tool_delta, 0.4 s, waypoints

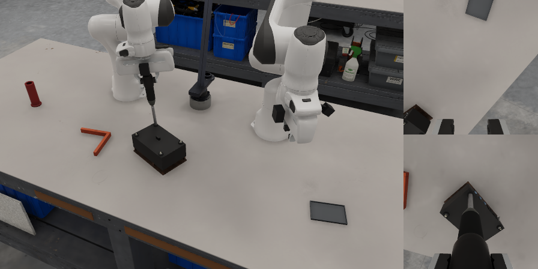R -189 649 1122, 7 100 -2, 100 -7 7, 37. L 246 606 772, 0 100 0, 12 0 -99, 32. Camera 1697, 0 63 78, 100 -1 0

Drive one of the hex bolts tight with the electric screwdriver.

R486523503513509502464 L500500500
